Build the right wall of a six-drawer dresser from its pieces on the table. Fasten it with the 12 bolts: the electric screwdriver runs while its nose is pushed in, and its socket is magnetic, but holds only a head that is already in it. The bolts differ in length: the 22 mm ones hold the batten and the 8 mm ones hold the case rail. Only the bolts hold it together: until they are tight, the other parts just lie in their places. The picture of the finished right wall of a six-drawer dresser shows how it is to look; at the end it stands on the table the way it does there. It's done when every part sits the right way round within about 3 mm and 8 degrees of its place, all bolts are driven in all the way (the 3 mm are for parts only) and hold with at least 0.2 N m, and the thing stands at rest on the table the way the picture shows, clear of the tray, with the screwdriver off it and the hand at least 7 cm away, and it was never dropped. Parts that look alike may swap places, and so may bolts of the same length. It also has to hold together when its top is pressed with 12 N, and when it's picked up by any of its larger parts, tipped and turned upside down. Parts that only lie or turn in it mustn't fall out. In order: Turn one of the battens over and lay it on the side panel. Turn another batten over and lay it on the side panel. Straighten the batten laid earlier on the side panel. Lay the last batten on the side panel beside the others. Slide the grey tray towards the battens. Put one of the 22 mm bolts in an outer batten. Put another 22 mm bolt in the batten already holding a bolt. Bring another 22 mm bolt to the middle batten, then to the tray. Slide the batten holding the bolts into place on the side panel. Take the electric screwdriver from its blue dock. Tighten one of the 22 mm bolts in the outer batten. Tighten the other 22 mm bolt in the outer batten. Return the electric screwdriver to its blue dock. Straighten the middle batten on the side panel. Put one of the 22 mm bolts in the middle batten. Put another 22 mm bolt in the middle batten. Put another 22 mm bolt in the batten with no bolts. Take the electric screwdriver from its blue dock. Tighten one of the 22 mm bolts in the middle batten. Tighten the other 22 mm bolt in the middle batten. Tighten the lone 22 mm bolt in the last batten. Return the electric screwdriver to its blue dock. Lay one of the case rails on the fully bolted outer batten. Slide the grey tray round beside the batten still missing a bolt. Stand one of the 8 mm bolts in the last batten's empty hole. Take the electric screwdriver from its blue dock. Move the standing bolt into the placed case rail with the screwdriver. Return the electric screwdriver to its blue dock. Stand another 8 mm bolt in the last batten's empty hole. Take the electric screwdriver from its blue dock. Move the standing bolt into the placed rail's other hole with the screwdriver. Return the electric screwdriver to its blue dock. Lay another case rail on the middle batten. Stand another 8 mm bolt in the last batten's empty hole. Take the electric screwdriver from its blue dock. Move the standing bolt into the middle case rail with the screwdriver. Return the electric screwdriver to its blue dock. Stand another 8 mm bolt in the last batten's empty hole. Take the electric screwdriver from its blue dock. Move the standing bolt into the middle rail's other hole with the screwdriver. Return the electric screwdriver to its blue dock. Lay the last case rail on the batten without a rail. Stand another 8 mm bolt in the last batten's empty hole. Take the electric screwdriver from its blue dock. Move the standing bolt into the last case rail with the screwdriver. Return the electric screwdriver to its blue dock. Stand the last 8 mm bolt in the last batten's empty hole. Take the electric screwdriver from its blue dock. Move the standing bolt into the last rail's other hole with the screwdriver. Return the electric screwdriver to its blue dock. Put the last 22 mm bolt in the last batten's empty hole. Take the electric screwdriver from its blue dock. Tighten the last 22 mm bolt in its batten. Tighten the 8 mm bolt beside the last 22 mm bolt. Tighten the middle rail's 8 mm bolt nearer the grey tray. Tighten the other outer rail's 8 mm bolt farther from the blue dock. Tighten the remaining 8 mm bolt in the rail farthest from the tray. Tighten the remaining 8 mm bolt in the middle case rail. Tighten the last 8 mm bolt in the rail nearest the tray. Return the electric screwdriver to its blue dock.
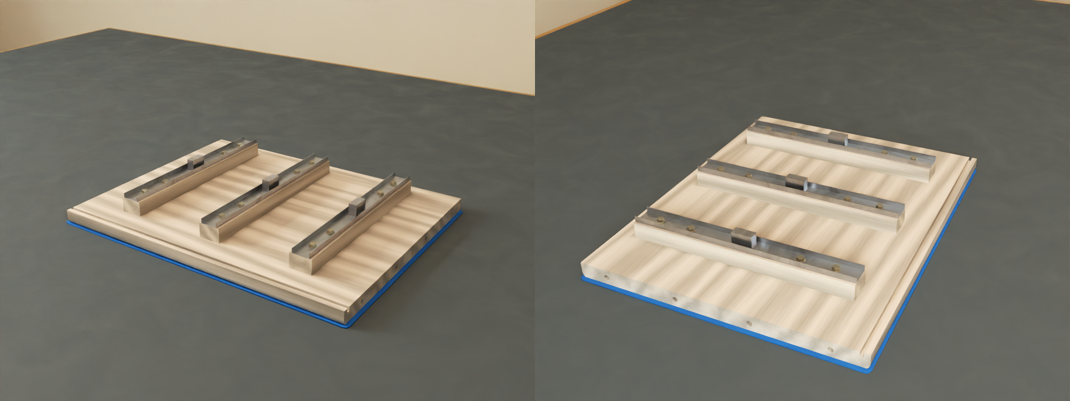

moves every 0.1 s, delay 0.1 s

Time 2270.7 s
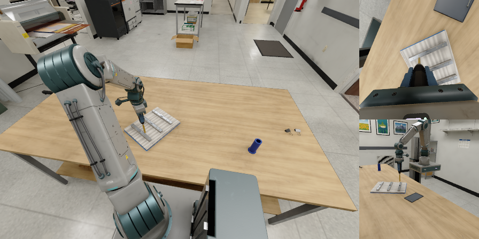C546 R439652395498600498451501587029e438542325 E420547

R463498523
R462499523
R463500522
R467502520
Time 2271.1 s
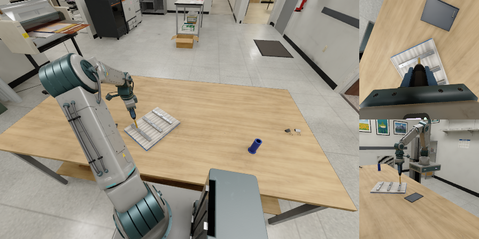C546 R424651405498600498451501587029e431550330 E420547

R473504517
R482507512
R488508507
R495507503
